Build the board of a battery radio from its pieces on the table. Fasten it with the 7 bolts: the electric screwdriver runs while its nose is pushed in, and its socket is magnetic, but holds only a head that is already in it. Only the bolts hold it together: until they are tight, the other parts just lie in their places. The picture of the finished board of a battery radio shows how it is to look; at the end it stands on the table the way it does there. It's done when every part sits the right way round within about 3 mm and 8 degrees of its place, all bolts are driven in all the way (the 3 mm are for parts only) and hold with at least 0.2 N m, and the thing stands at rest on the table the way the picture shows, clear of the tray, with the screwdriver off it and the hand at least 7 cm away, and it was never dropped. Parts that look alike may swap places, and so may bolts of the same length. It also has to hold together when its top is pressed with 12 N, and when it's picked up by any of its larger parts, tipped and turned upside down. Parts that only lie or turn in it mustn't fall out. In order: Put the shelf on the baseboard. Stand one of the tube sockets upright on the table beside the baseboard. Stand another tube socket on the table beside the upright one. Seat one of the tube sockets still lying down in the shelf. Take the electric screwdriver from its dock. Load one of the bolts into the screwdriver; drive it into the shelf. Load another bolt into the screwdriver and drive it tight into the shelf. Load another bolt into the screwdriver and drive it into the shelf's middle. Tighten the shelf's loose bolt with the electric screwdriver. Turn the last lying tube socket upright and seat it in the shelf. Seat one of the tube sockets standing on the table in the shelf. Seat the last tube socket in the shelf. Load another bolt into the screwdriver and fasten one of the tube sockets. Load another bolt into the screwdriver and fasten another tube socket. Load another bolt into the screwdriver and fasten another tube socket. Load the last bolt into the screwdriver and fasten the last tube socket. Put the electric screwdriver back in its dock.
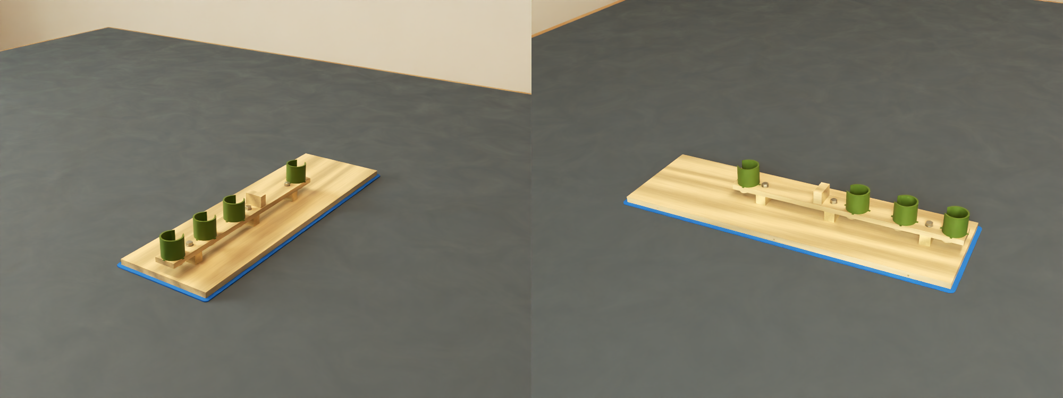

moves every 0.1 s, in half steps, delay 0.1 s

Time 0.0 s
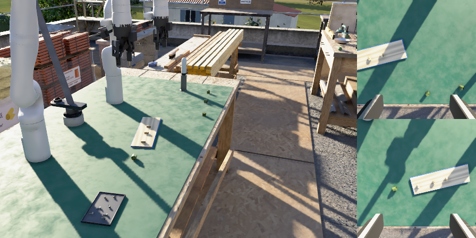C525 R447585562500600499532501595085e374502531 L479586641501600501531498595085e415500686

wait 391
R499504491500506500500
R495508477500512500494
R492518460500522500500
R491526444500530500489
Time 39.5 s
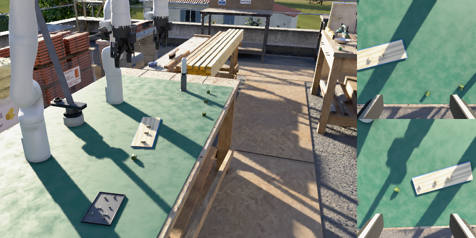C525 R446587558500600498540501592079e372501531 L479586641501600501531498595085e415500686

R489536425500540500500
R487540413501546498495
R487544407500550500500
R489542408500550500495
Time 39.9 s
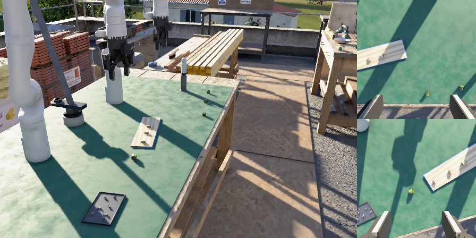C525 R443595540500600499567501574069e367501529 L479586641501600501531498595085e415500686

R486542409500550500500
R484540410501550498494
R484540408500550500500
R485542406498550499496
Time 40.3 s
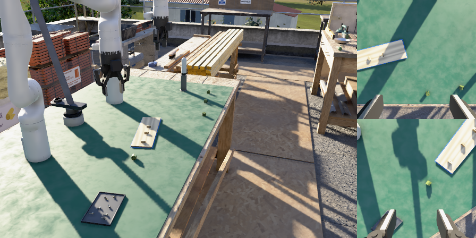C525 R440604521499600499590501544056e366500528 L479586641501600501531498595085e415500686

R484544408498550499500
R481544411498548499494
R481544411500548500500
R483542412500550500496
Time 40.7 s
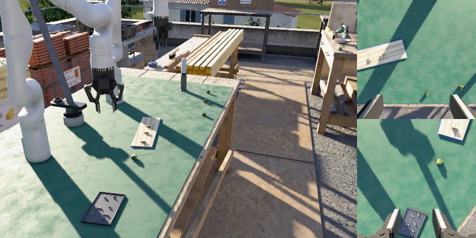C525 R436614501499600499600501509045e369501526 L479586641501600501531498595085e415500686

R485542411498550499500
R485542411498550499497
R482544410498550499500
R481546411498548499497
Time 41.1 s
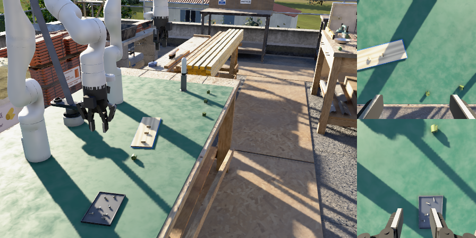C525 R432623482498600500596501472037e377503520 L479586641501600501531498595085e415500686

R482546410493540502500
R484544404488534504500
R484544402480524508500
R482546403474514515500e568526485
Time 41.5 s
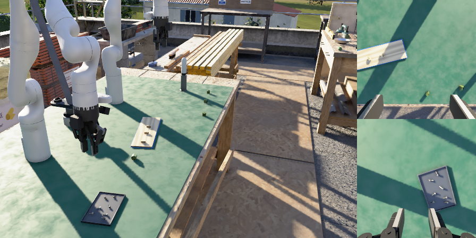C525 R428633462494600493585501448034e388507513 L479586641501600501531498595085e415500686

R483544406468504519500
R484544404463500522500
R484544402463498522500
R484544402463498522500
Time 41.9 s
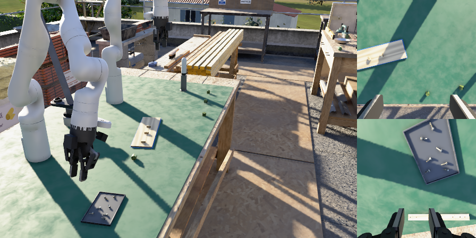C525 R424643442479593471584502445034e405514511 L479586641501600501531498595085e415500686

R484542402463498523500
R489544408463498523500
R490544417466498520500e615592522
R491542427472498516500
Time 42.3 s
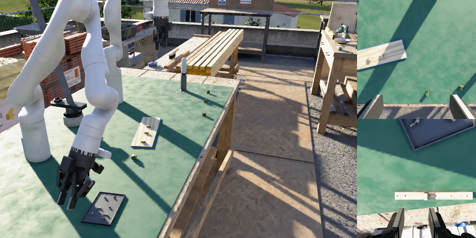C525 R421652422465579450583501445034e428530511 L479586641501600501531498595085e415500686

R491538444479496512500
R495532465487496506500
R500524481492498504500
R501514492
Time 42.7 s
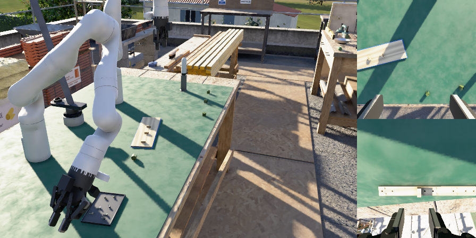C525 R419659413461572442584501445034e439543512 L479586641501600501531498595085e415500686

R503508497
R500502500
hold
hold
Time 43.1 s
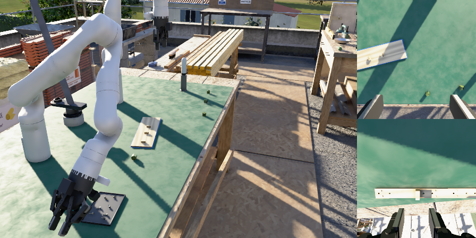C525 R419660413461571441584501446034e440545512 L479586641501600501531498595085e415500686

hold
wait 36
R499504497
R497508495
R495516490
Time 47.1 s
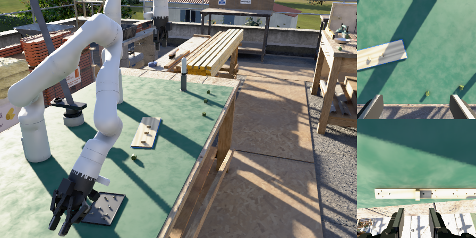C525 R419661412461571441584501446034e440545511 L479586641501600501531498595085e415500686

R494522485
R491526482
R492526480
R491526482
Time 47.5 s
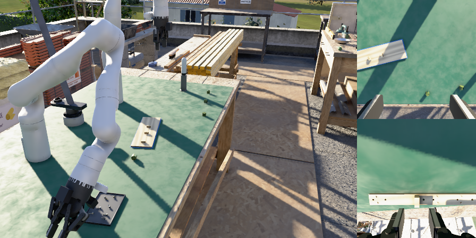C525 R417666409461571441584501446034e442550507 L479586641501600501531498595085e415500686

R490524486501500498500
R493518489
R496514492
R497508495
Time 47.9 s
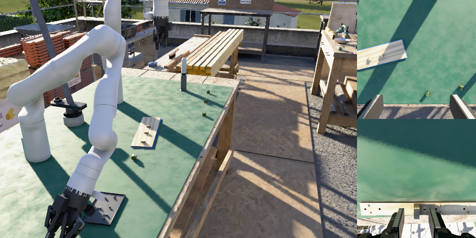C525 R416670407462572442584500446034e444553504 L479586641501600501531498595085e415500686

R496504494
hold
hold
hold
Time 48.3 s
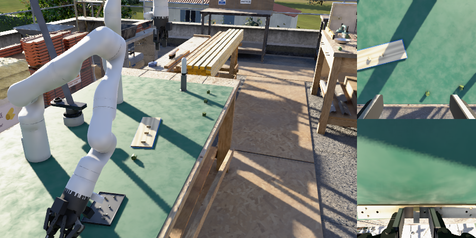C525 R415671406462571441584500446034e444553504 L479586641501600501531498595085e415500686

R500500500500500500466
hold
hold
hold
hold
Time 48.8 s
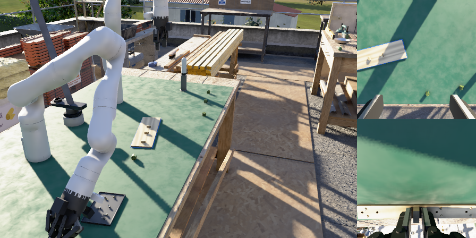C525 R415671406462571442584500445007e444553504 L479586641501600501531498595085e415500686

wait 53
R500498500 L502502501
R500494500 L510508501500496500500
R500486500 L520518504500488500500
R501472503 L537532508500480500500
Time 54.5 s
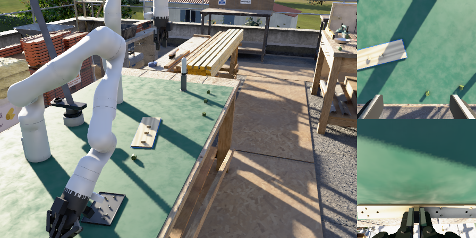C525 R415670406462571441584500446007e443552504 L481587641501600501529498596085e417500685

R503458509503502499500e481464513 L551544513500472500500
R508446526505506497500 L566558516500464500500
R511438544505510497500 L577564517500460500500
R518438565508514496500 L580570518500458500500
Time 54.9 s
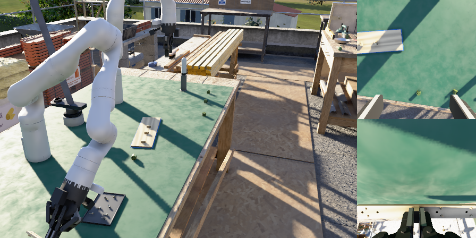C525 R416660410461573444582500443007e437542508 L492598643500600502506498600085e428502681

R520444580510516495500 L580570518499458497500
R522454592511518493500 L580570520499456497500
R524468599511520493500 L578568520499456497500
R527482602511520493500 L578570518500458500500
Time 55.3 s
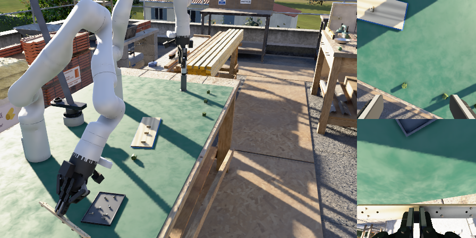C525 R420649427459578453575500434007e428530516 L510613647500600502475498597085e444507676

R530494605509520492500 L580572518500458500500
R532502606509520491500 L580576518501456498500
R534506608509518491500 L578574518499458497500
R532504608509518491500 L571564515499462497500
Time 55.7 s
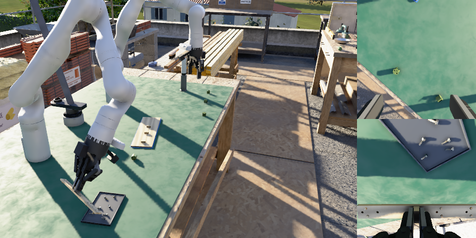C525 R427648449459584464566500425007e425526524 L527628651499600502445498584085e462516671

R531502609509518491500e489488539 L559550513501468498500
R527502610509520491500 L542534506501478498500
R524504611510520489500 L527524507501486498500
R524504611508520490500 L513510504499492497500
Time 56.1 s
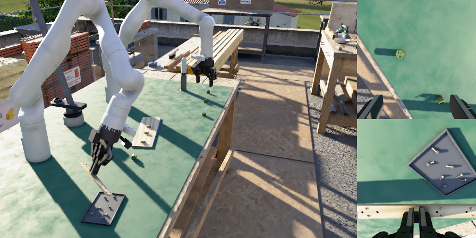C525 R433648472461589475555500416007e421523532 L538639653499600502429498571085e471523669

R529502609508518490500 L504502501
R531500609508518488500e481488538
R528500604508518488500
R530498607506518487500
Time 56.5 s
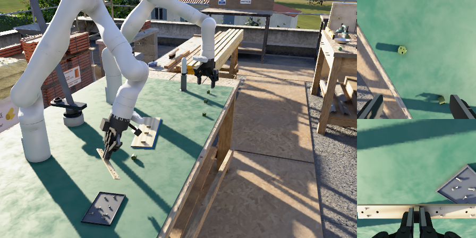C525 R439649495466593484543500410007e417520540 L539639654499600501427499569085e471523669

R528500606506518489500
R529500609506518489500
R529500609504518487500
R531498609504518487500e477494543
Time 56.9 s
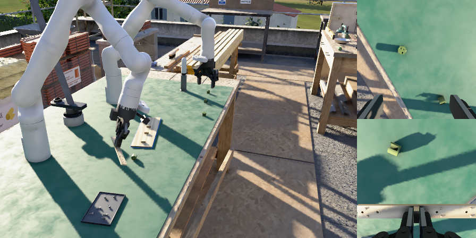C525 R445648518473596492531500405007e413518548 L539639654499600501428499569085e471523669

R529500609504518487500
R532500608504518487500
R532500608504518487500
R532500608502518488500
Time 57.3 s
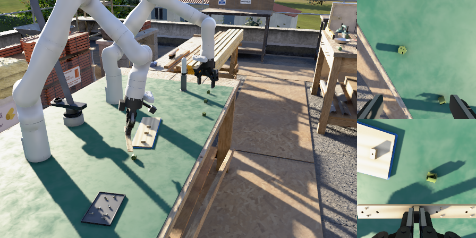C525 R452648541481598497518500402007e408517557 L539639654499600501428499569085e471523669

R529504609502518488500
R527508608503518486500e482510553
R527512604501518485500
R527518597500516487500
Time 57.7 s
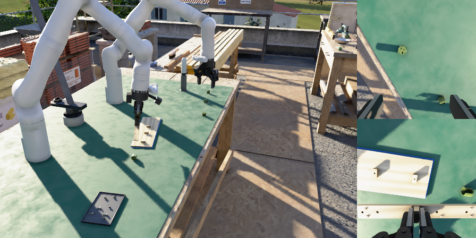C525 R458650565491600500504500400007e405520568 L539639654499600501428499569085e471523669

R523526590502516488500
R520534572501512490500
R515540551501508492500
R509540528499506496500
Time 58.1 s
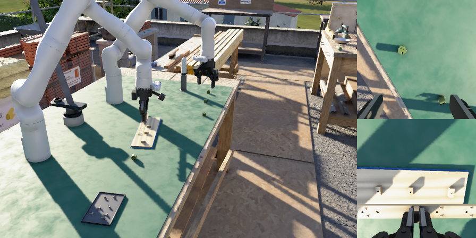C525 R463656582498600500494500400007e406525578 L539639654499600501428499569085e471523669

R504536512
R502528501
R501518496
R501506498
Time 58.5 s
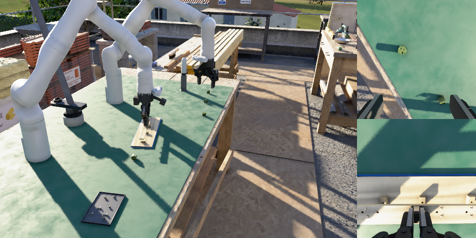C525 R463663584499600500492500400007e408528580 L539639654499600501428499569085e471523669

hold
R500500500501500498500
hold
hold
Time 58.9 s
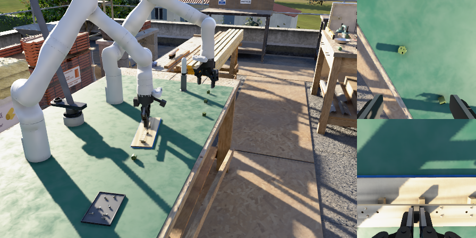C525 R464663584500600501492501400007e408528580 L539639654499600501428499569085e471523669

hold
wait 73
R499504502
R499508502
R499512502
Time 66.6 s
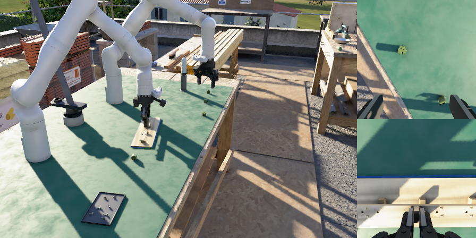C525 R463664585500600501492501400007e409528580 L539639654499600501428499569085e471523669

R499512502
R499512502
R499510502
R500508500
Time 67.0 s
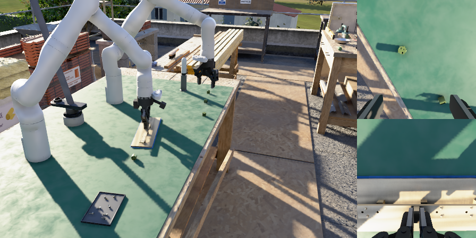C525 R463667585500600501492501400007e410529581 L539639654499600501428499569085e471523669

R500508500
R500506500
R499506502
R500500500
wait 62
R500500500500500500519
hold
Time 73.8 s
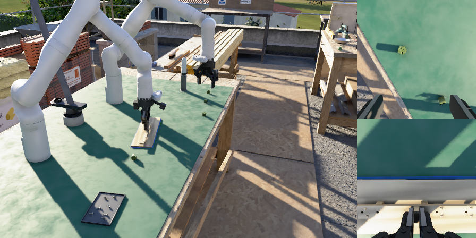C525 R463667585500600501492501400007e410530581 L539639654499600501428499569085e471523669

hold
hold
hold
hold
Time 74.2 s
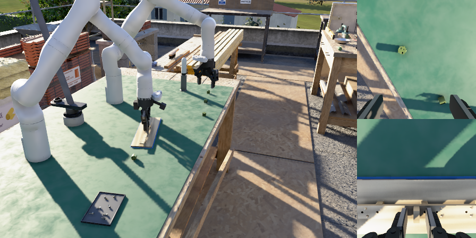C525 R463667585500600501492501400026e410530581 L539639654499600501428499569085e471523669

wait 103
R500496500 L497504495503502497500
R500488500 L495508490506506494481
R501476498 L491518478513510487500
R499466497 L492528474520514479464
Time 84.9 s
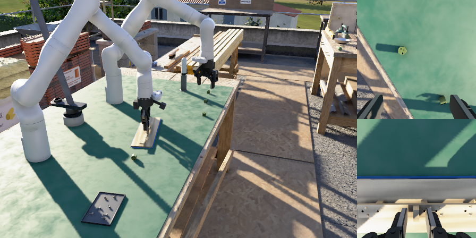C525 R463666585500600501492501400026e409528580 L538641652503600504429499571079e468522666

R498462487500504500500 L485538463523520474500
R494462475499508502500 L481540462525522468500
R493466458499512502500 L480540460526522466496
R489474444500514500500 L480538460524522466500
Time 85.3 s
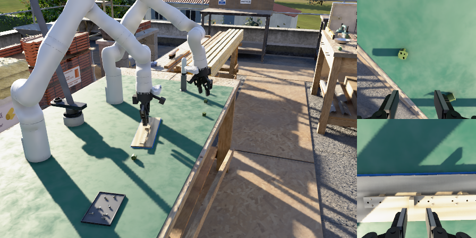C525 R462658581500600501488500401026e405524576 L535649645523596519440499580046e459521649

R487480432500518500500 L483538463522520467497
R482480420500522500500 L484540465519518468500
R482480408500526500500 L487540468516518472500
R482482401500526500500 L492536478511514478500
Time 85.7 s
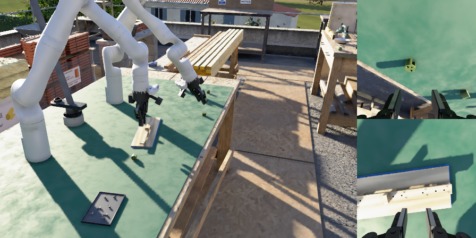C525 R459653566500600501474501403026e403518567 L532657638546584527451499587042e445530625

R482484401500526500500e496484463 L500530487507508485500
R485482400500528500500 L503522497505504491500
R485482398499528502500 L503516499
R485480398499526502500 L502508501
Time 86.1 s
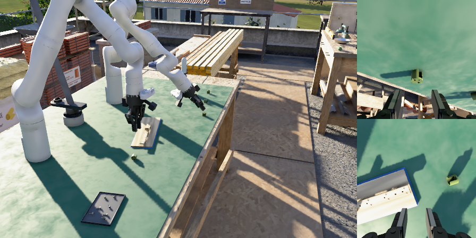C525 R456649545501600501455501411026e402514559 L532663635555579528456499590042e440538613

R480480401499526502500 L502504501
R483480399500526500500
R485482398498526499500
R484482398498528499500e508498469
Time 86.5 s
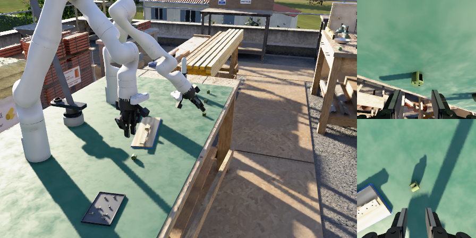C525 R453645523501600501439501421026e402512549 L532664635555578528456499590042e440539613

R483480399500528500500
R483482399500528500500
R484484402499526502500
R485486413499522502500
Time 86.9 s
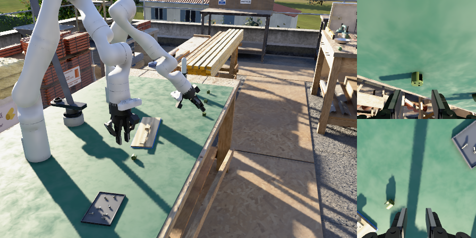C525 R449641502501600501424501435026e404512541 L532664635555578528456499590042e440539613

R487486426500520500500
R491490446500516500500
R493496464500510500500
R499500483
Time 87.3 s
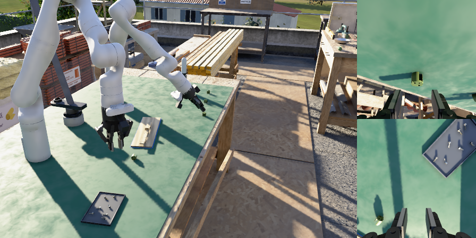C525 R446639488501600501416501446026e406513536 L532664635555578528456499590042e440539613

R500500494
hold
hold
R499500502
hold
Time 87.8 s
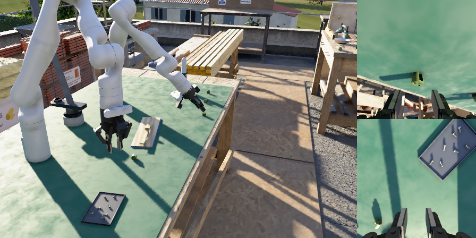C525 R446639486501600501415501447026e407513536 L532664635555578528456499590042e440539613

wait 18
L500504500
L502508501
L505516504
L509520505
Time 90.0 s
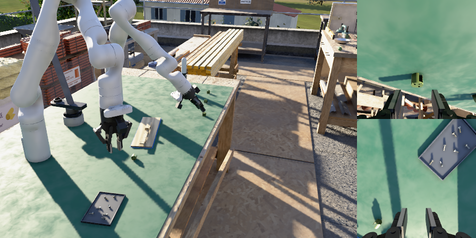C525 R446639486501600501415501447026e407513536 L532665635555578528456499590042e441540612

L508526507
L509526505
L508520503
L505514504
